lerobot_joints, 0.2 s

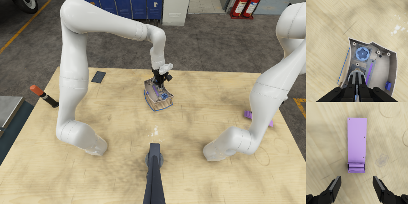R joints -17 40 38 106 -21 52 -50, 331 -616 79, -20 4 -98, -89 41 20, 70. L joints 14 45 -39 83 16 61 85, 437 -24 144, -15 -15 -98, -68 73 0, 3. Camera -93 3 810, 51 2 -86, 5 -100 0
{"right_j1.pos": -16.9, "right_j2.pos": 40.4, "right_j3.pos": 38.1, "right_j4.pos": 105.9, "right_j5.pos": -21.0, "right_j6.pos": 51.9, "right_j7.pos": -50.1, "right_grip.pos": 82, "left_j1.pos": 14.2, "left_j2.pos": 44.7, "left_j3.pos": -39.1, "left_j4.pos": 83.5, "left_j5.pos": 16.2, "left_j6.pos": 60.6, "left_j7.pos": 84.7, "left_grip.pos": 3}

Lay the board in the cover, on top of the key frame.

{"right_j1.pos": -17.9, "right_j2.pos": 41.5, "right_j3.pos": 37.6, "right_j4.pos": 106.5, "right_j5.pos": -21.9, "right_j6.pos": 50.3, "right_j7.pos": -49.4, "right_grip.pos": 82, "left_j1.pos": 14.8, "left_j2.pos": 45.3, "left_j3.pos": -38.6, "left_j4.pos": 83.8, "left_j5.pos": 16.7, "left_j6.pos": 60.0, "left_j7.pos": 84.2, "left_grip.pos": 0}
